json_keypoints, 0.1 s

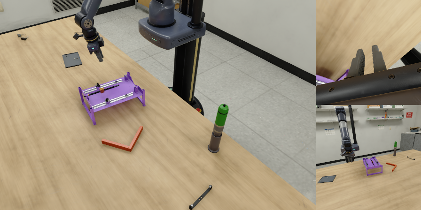R 460 -2 120, -24 -2 -97, -55 -82 15, 18. Base. Camera 936 1095 842, -46 -58 -67, -79 61 1
{"arm": {"points": [487.9, -0.2, 236.8, 470.0, 13.5, 117.4, 449.2, -17.8, 123.0]}, "base": [0.0, 0.0, 0.000]}

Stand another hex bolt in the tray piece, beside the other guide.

{"arm": {"points": [493.8, -22.1, 230.4, 479.1, -12.6, 110.2, 453.8, -40.1, 117.1]}, "base": [0.0, 0.2, 0.000]}
